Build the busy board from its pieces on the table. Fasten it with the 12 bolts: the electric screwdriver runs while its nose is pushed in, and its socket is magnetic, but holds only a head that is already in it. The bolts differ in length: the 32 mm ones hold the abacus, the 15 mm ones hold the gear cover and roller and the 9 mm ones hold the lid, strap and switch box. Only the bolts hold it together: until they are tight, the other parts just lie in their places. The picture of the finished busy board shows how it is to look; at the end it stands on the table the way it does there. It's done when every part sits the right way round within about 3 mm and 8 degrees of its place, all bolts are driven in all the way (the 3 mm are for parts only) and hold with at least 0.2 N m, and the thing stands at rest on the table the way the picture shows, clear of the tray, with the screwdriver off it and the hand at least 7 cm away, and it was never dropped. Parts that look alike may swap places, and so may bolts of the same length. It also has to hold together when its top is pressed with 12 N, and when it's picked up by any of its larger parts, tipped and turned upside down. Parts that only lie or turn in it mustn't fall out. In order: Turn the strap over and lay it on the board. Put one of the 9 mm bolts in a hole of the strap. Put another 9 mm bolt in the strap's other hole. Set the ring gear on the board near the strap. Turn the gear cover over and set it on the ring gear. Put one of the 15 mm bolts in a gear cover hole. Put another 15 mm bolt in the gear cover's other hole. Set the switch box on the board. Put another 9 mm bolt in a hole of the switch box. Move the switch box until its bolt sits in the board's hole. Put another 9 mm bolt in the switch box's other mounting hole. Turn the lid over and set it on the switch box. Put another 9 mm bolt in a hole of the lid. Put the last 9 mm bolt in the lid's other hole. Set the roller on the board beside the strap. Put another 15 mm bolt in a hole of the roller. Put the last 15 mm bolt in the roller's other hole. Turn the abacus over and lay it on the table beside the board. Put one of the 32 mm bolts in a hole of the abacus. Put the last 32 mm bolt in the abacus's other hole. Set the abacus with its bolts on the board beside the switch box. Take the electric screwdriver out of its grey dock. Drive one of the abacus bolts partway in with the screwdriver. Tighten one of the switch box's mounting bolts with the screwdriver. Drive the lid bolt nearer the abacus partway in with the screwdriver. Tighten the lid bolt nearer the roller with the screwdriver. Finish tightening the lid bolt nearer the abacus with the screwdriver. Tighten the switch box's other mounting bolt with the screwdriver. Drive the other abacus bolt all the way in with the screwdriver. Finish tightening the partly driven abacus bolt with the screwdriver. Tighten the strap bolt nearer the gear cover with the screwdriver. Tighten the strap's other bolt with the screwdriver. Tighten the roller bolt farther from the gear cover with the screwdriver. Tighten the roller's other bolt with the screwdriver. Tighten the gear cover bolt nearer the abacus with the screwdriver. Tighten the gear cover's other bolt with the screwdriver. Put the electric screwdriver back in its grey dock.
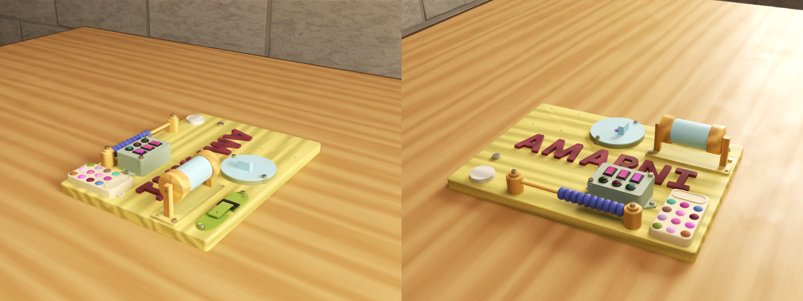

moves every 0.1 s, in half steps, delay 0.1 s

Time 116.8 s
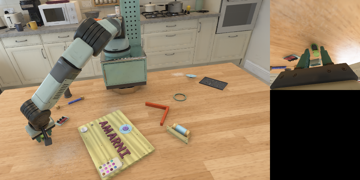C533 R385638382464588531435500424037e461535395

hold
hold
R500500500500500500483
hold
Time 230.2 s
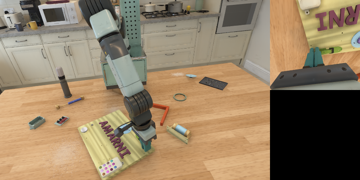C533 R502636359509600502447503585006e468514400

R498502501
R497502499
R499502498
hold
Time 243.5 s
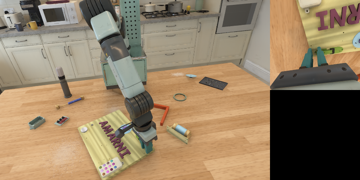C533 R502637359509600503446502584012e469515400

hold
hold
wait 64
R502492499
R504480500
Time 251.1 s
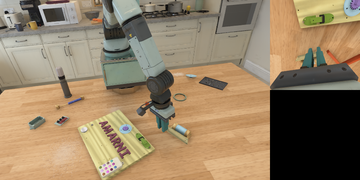C533 R524628381507600503441501581015e486501408

R568492586501492502503
R565496586499492503500
R567502589499492503505
R562508585499492503500
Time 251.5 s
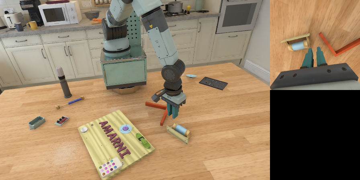C533 R537628400505600503436501577020e502497417

R563510582501490502500
R563510582501490502500
R567508585499490503500
R565506581499492503500
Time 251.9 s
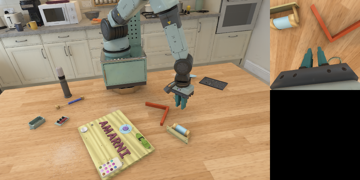C533 R551630417503600503431500573020e517497426

R568506578499492503505
R574504577498492501500
R580504575498490501500
R579506569498492501497
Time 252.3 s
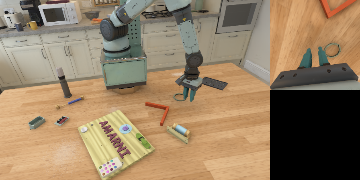C533 R566631433502600502427500568025e530498438

R583508567500492500500
R583508567500492500500
R583506565498492501500
R590506568498492501500
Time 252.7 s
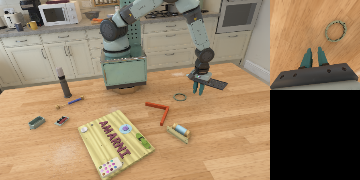C533 R583632446501600502423499564022e540504448

R589504566498494501500
R584504569500494500500e541534557
R580506571499494498500
R578510572497494499500
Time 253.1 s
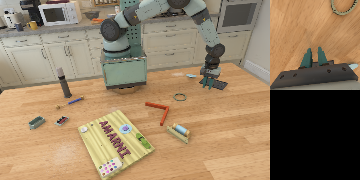C533 R601633461500600501420499560022e549511459

R574508568497496499500
R566506565500496500500
R550504548500496500500
R534504534
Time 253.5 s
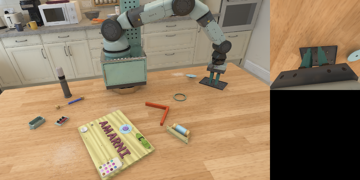C533 R614634474500600500419500558022e554520468

R516502518
R506502508
hold
hold
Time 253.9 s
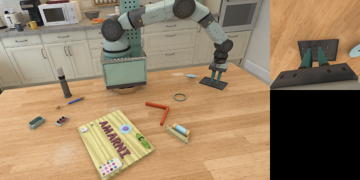C533 R616635476500600500418500558022e555522470

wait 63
R500500500500500500492
R500506500500502500500
R500514500500504500489
R498522501500506500500
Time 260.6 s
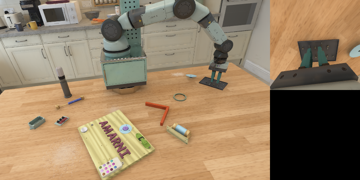C533 R616636476500600500419500558012e555523470

R498522501
R498520501
R500514500500502500500
R499508498
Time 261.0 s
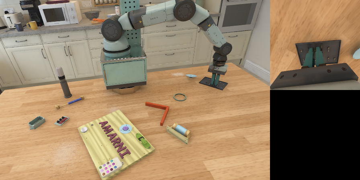C533 R616640476500600500420500560011e556526471

hold
R500500500
R500500500500500500489
hold
hold
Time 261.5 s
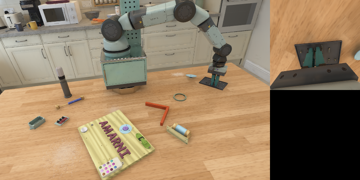C533 R616641476500600500421500561011e556526470

hold
hold
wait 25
R499492498
R497480495
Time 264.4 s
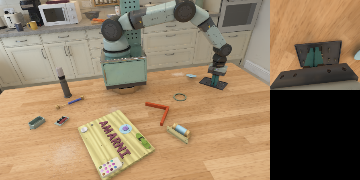C533 R616640476500600500421500561006e556526470

R480472483500502500500
R456476467500504500500
R435480448500506500500
R422488437500508500500
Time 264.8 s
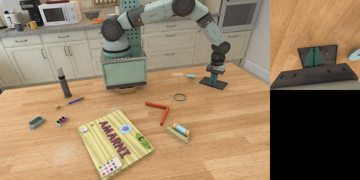C533 R608635470500600500422500563006e553517466

R416492429500510500500
R413494428500510500500
R414492430501510502500
R414492434501512502500
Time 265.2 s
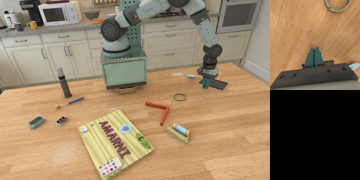C533 R590634455501600500427500568006e545507456

R419494436500512500500
R421496435500512500500
R423496434501512502500
R420496433500514500500
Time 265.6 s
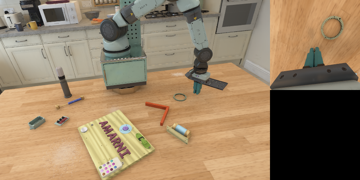C533 R574633442501600501433500574006e538501447

R417498433500516500500
R420500433498516501500
R419500432499514503500
R416498431500516500500
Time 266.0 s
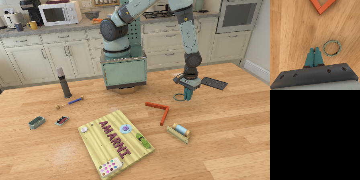C533 R557632428500600500442500581006e529498438

R420494429500516500500
R423494425500516500500
R424496427500516500500
R420496433500518500500
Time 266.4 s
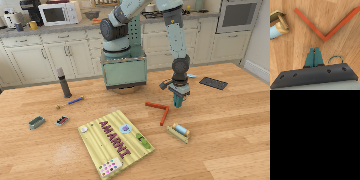C533 R541631413501600500451500587006e516496427

R417498440498518501500
R412498444498518501500
R408498449500518500500
R407498456500516500500
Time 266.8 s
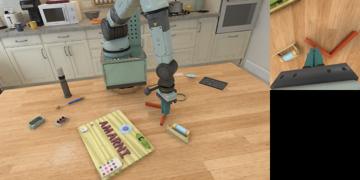C533 R523631401501600500463501593006e503495419

R404500471501516502500
R401502488501516502500
R398504504500518500500
R399506514500518500500
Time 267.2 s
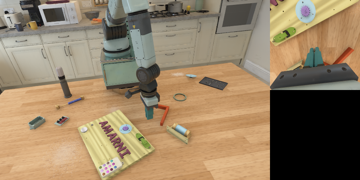C533 R502631398500600500474500597006e490493414

R399506519500516500500
R401508522500516500500
R414514520498514501500
R435520518501512502500
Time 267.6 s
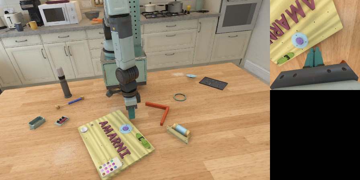C533 R483633402501600499486501599006e480493412

R459524512
R483524507500502500514
R496516502498500501508
hold
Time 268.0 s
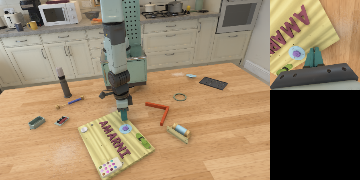C533 R477638404500600500489500599006e479497409

R500500500500500500500
R502500499
hold
hold
